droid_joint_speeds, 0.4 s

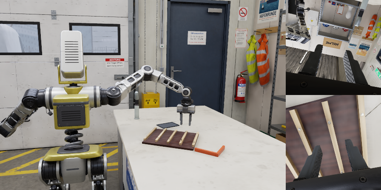R joints 129 46 92 83 57 65 -90, 78 -687 858, -1 0 -100, -51 -86 0, 44. L joints 26 41 -21 111 -53 61 118, 399 73 971, 0 -100 1, 100 0 0, 40. Torso joints 306. Base. Camera -1282 -145 1301, 97 -18 -17, -19 -98 0

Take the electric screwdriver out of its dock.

[-0.01, -0.01, 0.01, 0.01, 0.00, 0.00, 0.01, 0.60, 0.00, 0.00, 0.00, -0.01, 0.01, 0.01, 0.00, 0.64, 0.000, 0.104, 0.000, 0.009]
